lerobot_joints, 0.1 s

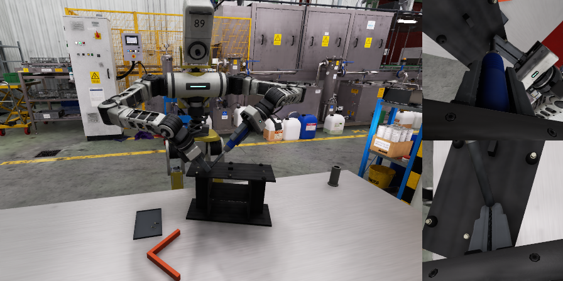R joints 74 32 -80 82 105 -67 125, 488 -37 205, -8 58 -81, 99 14 0, 2. L joints 83 49 -82 100 113 -55 73, 472 73 301, 8 -71 -70, 46 -59 66, 29. Torso joints 460. Base. Camera 1197 -186 570, -92 21 -34, 22 97 1
{"right_j1.pos": 73.8, "right_j2.pos": 31.9, "right_j3.pos": -80.1, "right_j4.pos": 82.5, "right_j5.pos": 104.6, "right_j6.pos": -66.8, "right_j7.pos": 125.2, "right_grip.pos": 2, "left_j1.pos": 82.9, "left_j2.pos": 48.8, "left_j3.pos": -81.9, "left_j4.pos": 100.4, "left_j5.pos": 113.4, "left_j6.pos": -55.5, "left_j7.pos": 73.0, "left_grip.pos": 26, "t1.pos": 459.6, "forward.pos": 0.0, "left.pos": 0.0, "turn_left.pos": 0.0}

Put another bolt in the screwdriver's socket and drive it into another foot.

{"right_j1.pos": 73.6, "right_j2.pos": 32.0, "right_j3.pos": -79.8, "right_j4.pos": 82.8, "right_j5.pos": 104.9, "right_j6.pos": -66.4, "right_j7.pos": 125.1, "right_grip.pos": 14, "left_j1.pos": 82.9, "left_j2.pos": 48.7, "left_j3.pos": -82.0, "left_j4.pos": 100.5, "left_j5.pos": 113.2, "left_j6.pos": -55.2, "left_j7.pos": 73.1, "left_grip.pos": 0, "t1.pos": 459.6, "forward.pos": 0.0, "left.pos": 0.0, "turn_left.pos": 0.0}
